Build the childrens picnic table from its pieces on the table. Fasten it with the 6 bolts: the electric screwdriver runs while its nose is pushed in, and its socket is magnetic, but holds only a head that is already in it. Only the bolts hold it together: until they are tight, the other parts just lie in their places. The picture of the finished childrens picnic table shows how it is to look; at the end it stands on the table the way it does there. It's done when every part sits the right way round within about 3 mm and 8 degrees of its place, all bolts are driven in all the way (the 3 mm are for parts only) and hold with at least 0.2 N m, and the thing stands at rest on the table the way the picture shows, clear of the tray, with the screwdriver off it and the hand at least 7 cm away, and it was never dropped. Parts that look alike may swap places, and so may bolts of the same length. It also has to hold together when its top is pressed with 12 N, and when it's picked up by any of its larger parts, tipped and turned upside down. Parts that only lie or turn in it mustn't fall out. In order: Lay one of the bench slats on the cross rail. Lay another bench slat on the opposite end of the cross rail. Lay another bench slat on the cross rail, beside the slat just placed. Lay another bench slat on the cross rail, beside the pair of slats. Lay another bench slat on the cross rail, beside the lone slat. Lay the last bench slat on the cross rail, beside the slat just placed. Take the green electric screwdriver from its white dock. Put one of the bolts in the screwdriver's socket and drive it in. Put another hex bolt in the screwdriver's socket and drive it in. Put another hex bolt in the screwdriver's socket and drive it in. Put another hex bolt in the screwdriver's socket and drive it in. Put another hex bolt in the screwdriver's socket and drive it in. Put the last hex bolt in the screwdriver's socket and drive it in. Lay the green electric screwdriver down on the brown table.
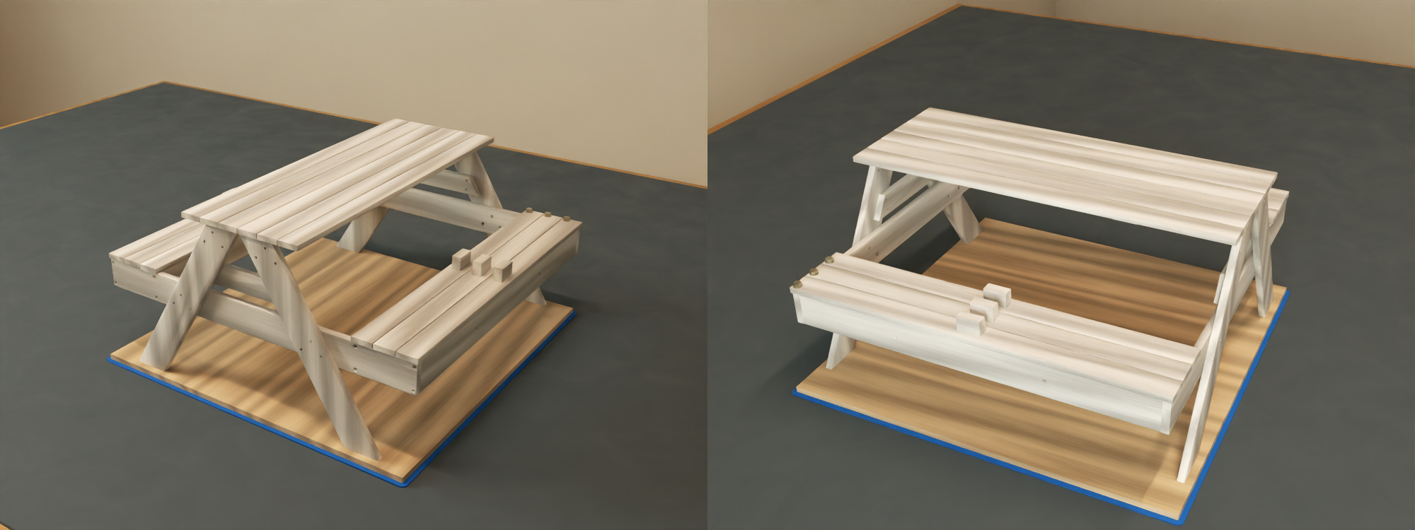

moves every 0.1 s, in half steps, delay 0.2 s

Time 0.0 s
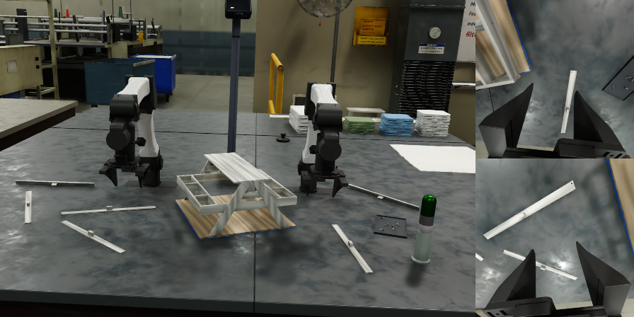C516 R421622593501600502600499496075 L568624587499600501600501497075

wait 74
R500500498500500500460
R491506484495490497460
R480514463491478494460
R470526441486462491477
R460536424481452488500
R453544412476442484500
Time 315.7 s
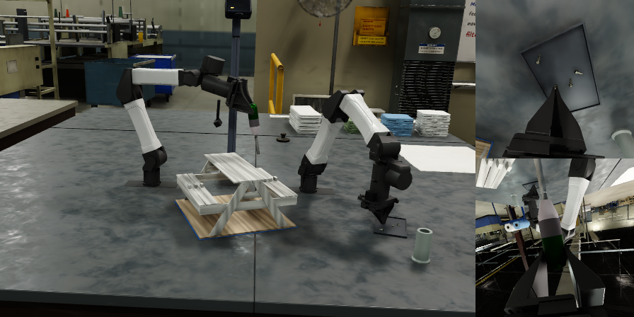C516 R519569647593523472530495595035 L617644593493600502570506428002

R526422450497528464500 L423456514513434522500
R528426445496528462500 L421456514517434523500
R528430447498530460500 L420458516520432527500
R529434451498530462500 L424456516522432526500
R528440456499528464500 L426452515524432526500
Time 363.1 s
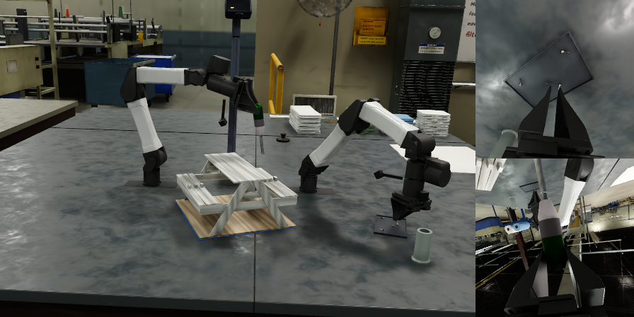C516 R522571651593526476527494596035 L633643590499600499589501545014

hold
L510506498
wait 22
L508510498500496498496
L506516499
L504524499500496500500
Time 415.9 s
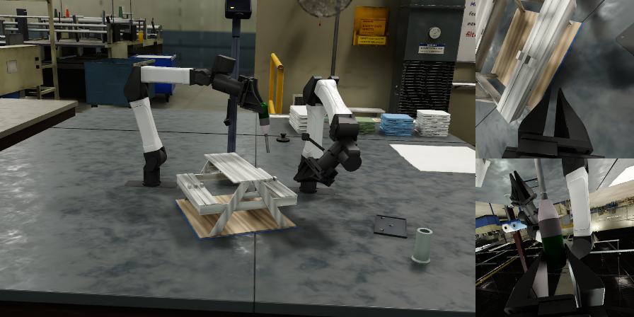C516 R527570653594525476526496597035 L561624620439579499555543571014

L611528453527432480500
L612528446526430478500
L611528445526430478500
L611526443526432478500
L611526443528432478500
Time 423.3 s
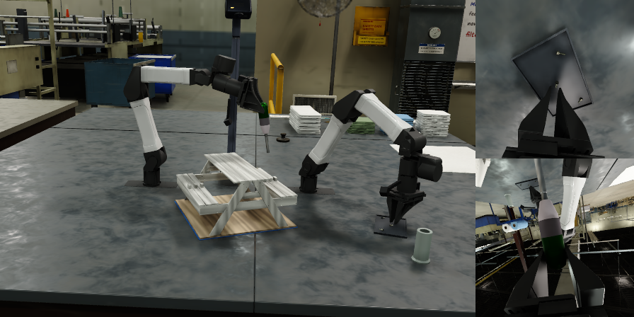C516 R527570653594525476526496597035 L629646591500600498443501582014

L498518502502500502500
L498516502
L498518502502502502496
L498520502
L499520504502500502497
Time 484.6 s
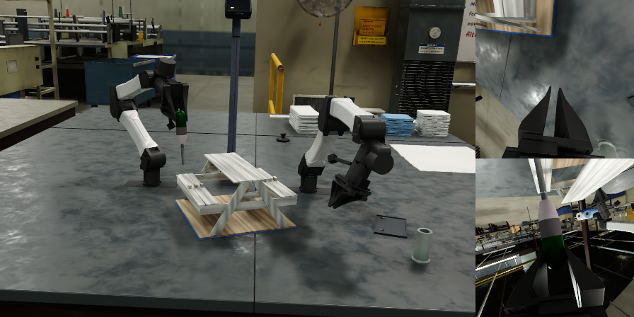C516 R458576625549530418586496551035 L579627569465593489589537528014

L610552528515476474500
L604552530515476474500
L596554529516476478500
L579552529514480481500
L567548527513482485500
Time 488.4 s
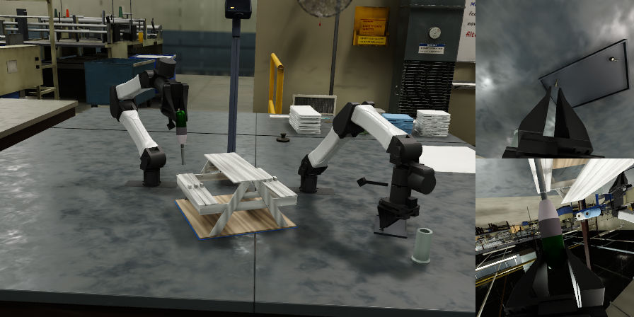C516 R458576625549530418586496551035 L617646580499600500582501557014

L503494495
L504498497496498499500
L504502497
L502506498498498498497
L502512500
L504514499500500500497
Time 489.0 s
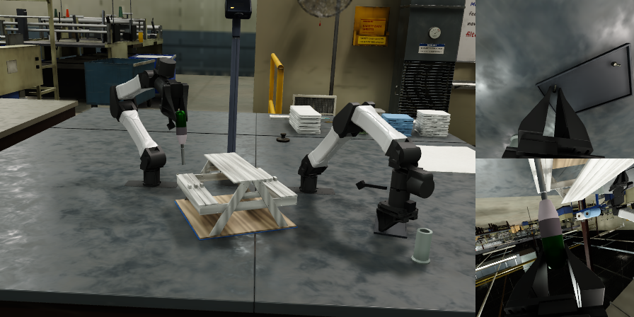C516 R458576625549530418586496551035 L617647581499600500582501557011

L502514500500500500500
L504514499500500500497
hold
hold
L504514499500500500508
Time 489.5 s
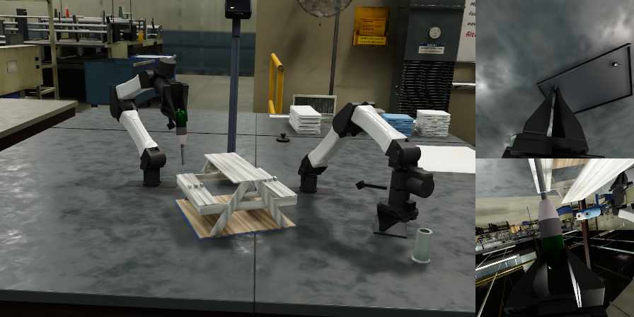C516 R458576625549530418586496551035 L617647581499600499582501557006

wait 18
L504512499500502500500
L504504499500512498500
L504498499500524498500
L504492499500538498500
L503490495498550498500
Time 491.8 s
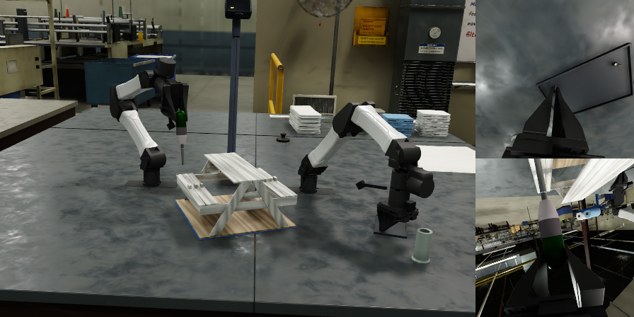C516 R458576625549530418586496551035 L617647581499600499585501553006

L501488494498562498500
L499486494497568496500
L499484494495572497500
L499482496495574497500
L500484498495574497500
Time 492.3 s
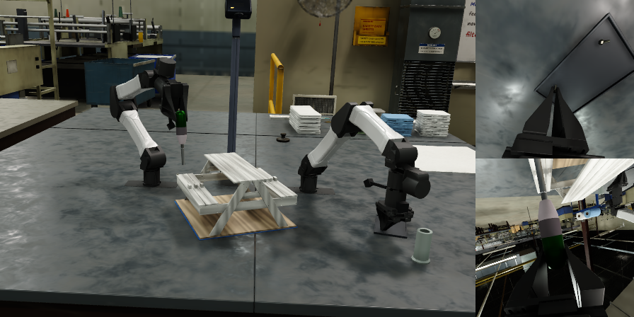C516 R458576625549530418586496551035 L617647581499600499599501510006

L499488496497572496500
L499492496497566496500
L501492496495560497500
L502490498495552497500
L501490496495544497500
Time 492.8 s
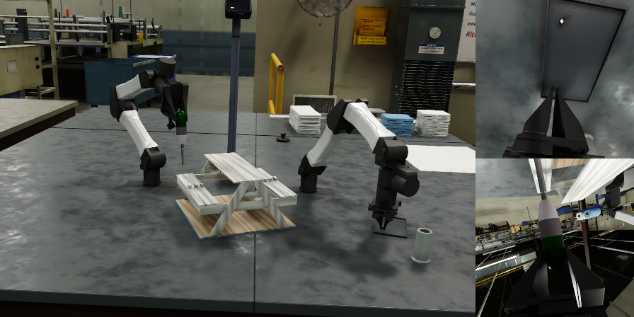C516 R458576625549530418586496551035 L617646581499600500589501454006

L499496494497534496500
L499502496497526496500
hold
L502496498495508497515
L502494498498504498504
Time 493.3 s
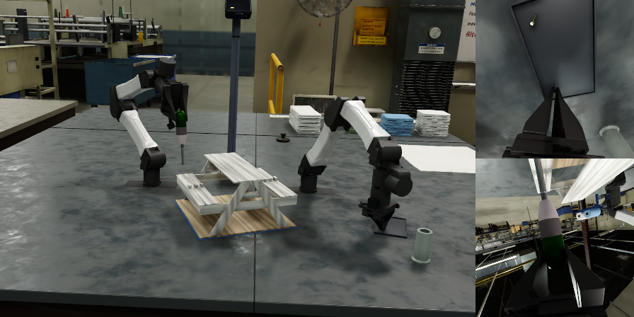C516 R458576625549530418586496551035 L617647581499600499571500430006

L502494498498502498497
L501492496498502498497
L501490496497502496497
L501484496
L501474496
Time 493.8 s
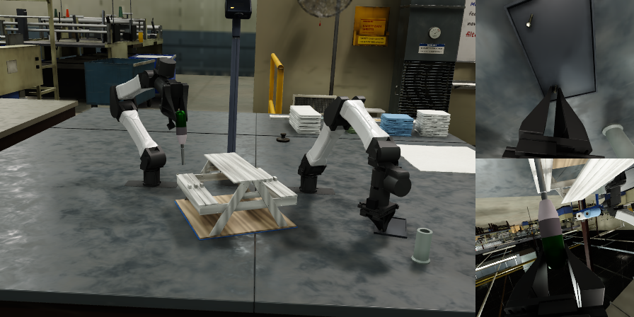C516 R458576625549530418586496551035 L617647581499600499571500429010

L501466496498500498497
L503462493
L505466493
L503474493
hold
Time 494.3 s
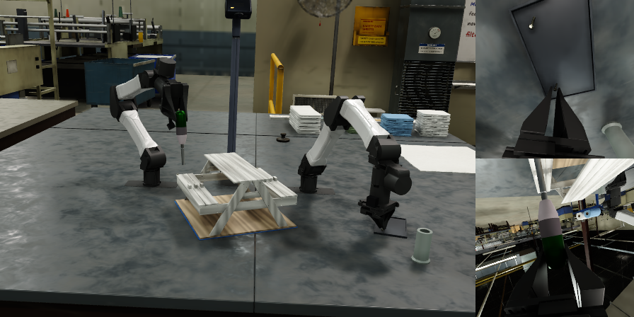C516 R458576625549530418586496551035 L617645581499600500571501429010

hold
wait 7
L501480496496500499504
L502482498496490499500
L500484498496478499500
L500486498496462499500
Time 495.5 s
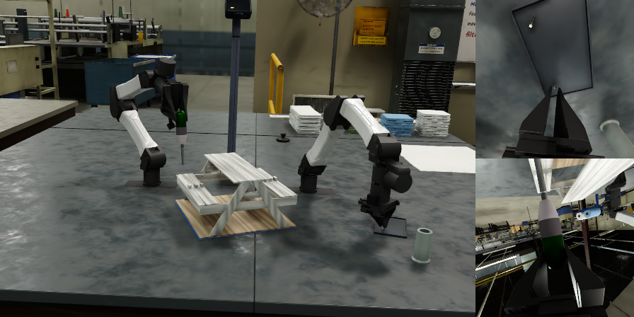C516 R458576625549530418586497551035 L617644581499600499573500432014

L500490498496450501500
L502496498496438503500
L502506500496432503500
L502516502499428504500
L504518501501426504500
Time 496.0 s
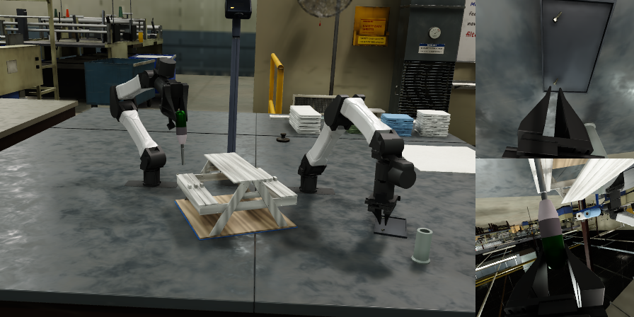C516 R458576625549530418586497551035 L617642580500600495594498466014

L510516498498426502500
L512508498498424500500
L510502498498426498500
L508502500498426498500
L507498503498426498500
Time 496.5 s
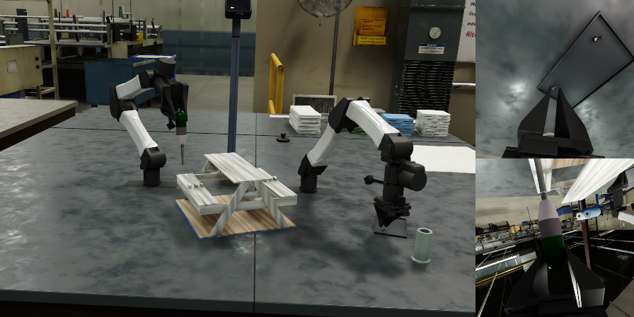C516 R458576625549530418586497551035 L618644581502600495594500533014

L505494505498426498500
L504492507498426500500
L503488505496426499500
L504484499496426499500
L504482497496426499500
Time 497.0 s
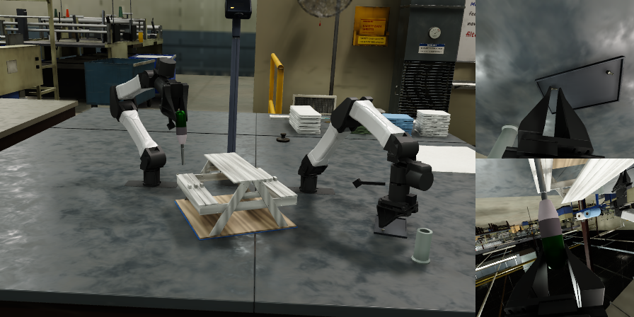C516 R458576625549530418586497551035 L618645582503600497563501578014

L504484497496428499500
L504486499496426501500
L506486499496426501500
L508488498496426501500
L505488497496426503500
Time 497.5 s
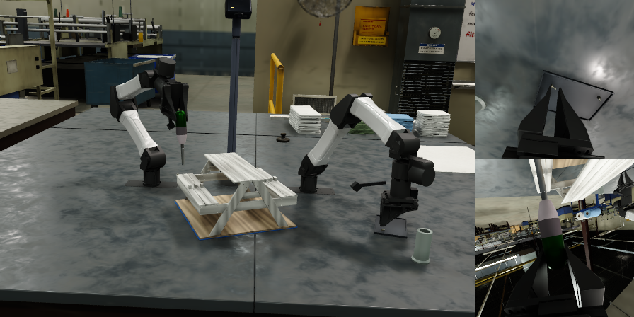C516 R458576625549530418586497551035 L617643582502600497507503600014

L507488496496428503500
L507488496496432503500
L506490499496438503500
L504492499496446503500
L504494499496456503500
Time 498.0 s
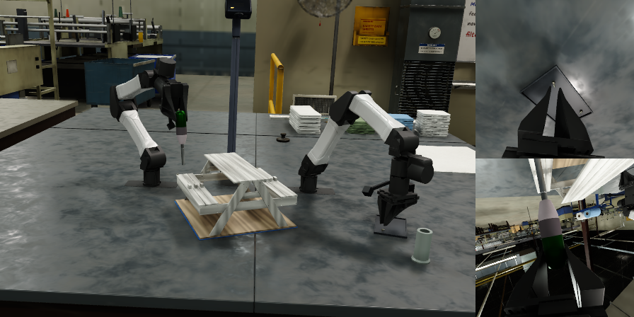C516 R458576625549530418586497551035 L618642582501600499451502587014

L506496499495464503500
L506500499494472501500
L504498499496482501500
hold
L502492498
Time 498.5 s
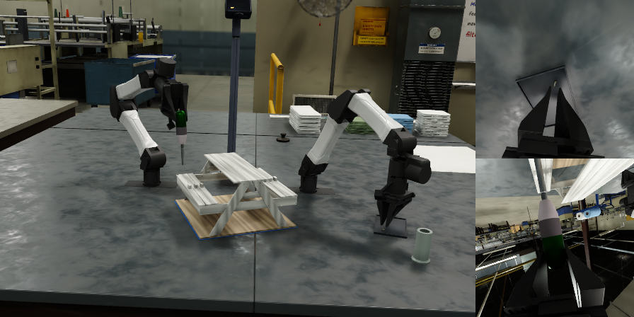C516 R458576625549530418586497551035 L619644582499600499429500571014

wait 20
L502494498
L502502498496502501500
L502512500498506500500
L500520502500508500500
L501528504502506502500
L501528504
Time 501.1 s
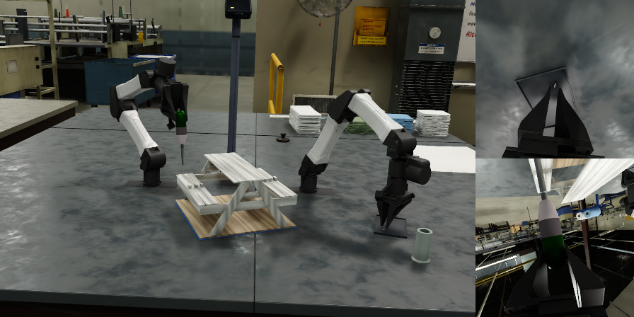C516 R458576625549530418586497551035 L619645582500600498432502573014

L498524502
hold
L499516504502500502496
L497518505
L499520506
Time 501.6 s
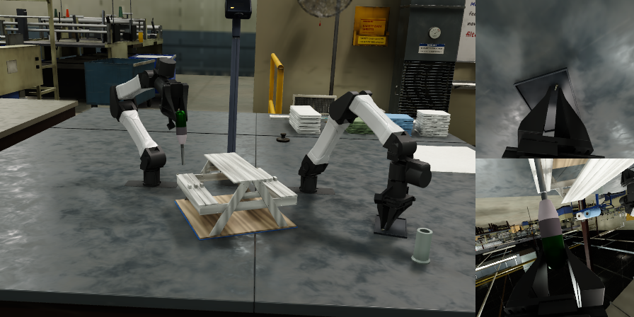C516 R458575625549530418586497551035 L619647582500600498432501574014

L499520506502500502497
L498516502502500502500
L500516502502498502497
hold
hold
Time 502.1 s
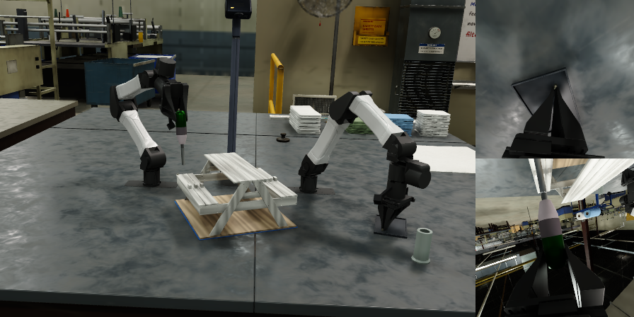C516 R458575625549530418586497551035 L619647582499600499432500574002

hold
hold
L500516502502500502506
hold
hold
hold
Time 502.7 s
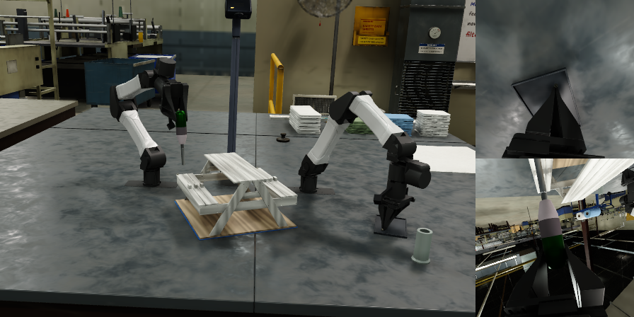C516 R458575625549530418586497551035 L619647582499600499432500574002

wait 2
R505448493
R514436487 L492500502500502502500
R526420476481502486500 L482482502497506507500
R546402464480502480500 L463464508493514514500
R566396454478502474500 L439446512486522519500
R587398445477502470500 L422434520480530522500
R599402445477504468500 L408432529477534527500
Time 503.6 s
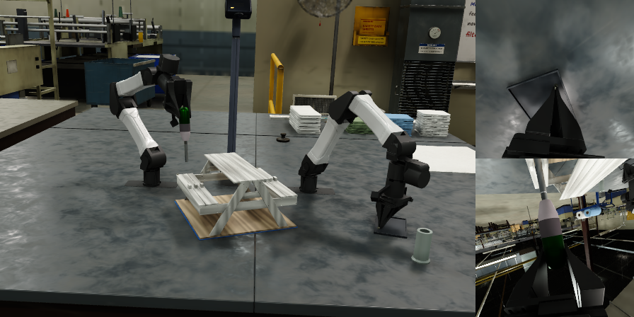C516 R465571620549528418586496550035 L613643583491600496438497579002

R610406447479506466500 L401434537475536530500
R613406454478506462500 L402436540473534530500
R613406465479504459500 L406436538473534528500
R614408470479506459500 L406436538475534528500
R614412479481506457500 L407436535477534527500
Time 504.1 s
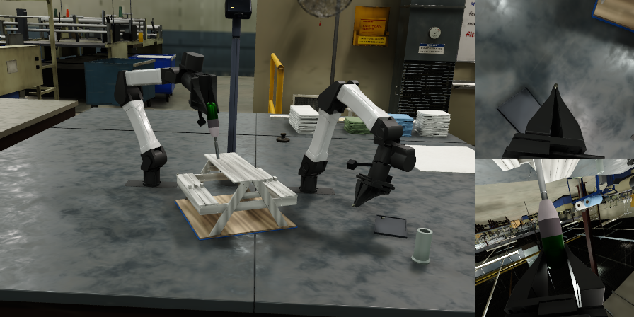C516 R489565610549518415587489548035 L592629591466592482462504592002

R612416487483506455500 L407438535477532527500
R607422496484504454500 L407440535477532527500
R608428500486504452500 L407442535475532528500
R602434508488502451500 L413446534477532527500
R593438516488498453500 L425450532479528525500
